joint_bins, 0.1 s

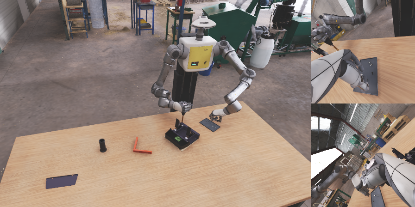R joints 0 21 14 117 96 -60 34, 542 -229 972, 0 100 1, 100 0 2, 0, tips 22 61 116, 21 38 77, 6 37 76, -10 33 70. L joints 71 23 -75 69 113 -72 -74, 598 -28 817, -7 5 -100, 59 80 0, 7, tips 17 -34 122, 18 -68 124, 7 -47 80, -11 -43 71. Torso joints 732. Base. Camera 1684 -879 1892, -78 24 -58, 27 96 4

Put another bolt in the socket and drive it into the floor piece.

128 128 128 126 128 128 126 0 128 128 128 128 128 128 128 129 128 128 128 128 128 128 128 128 128 128 128 17 128 128 128 128 128 128 128 128 128 128 128 128 128 128 128 128
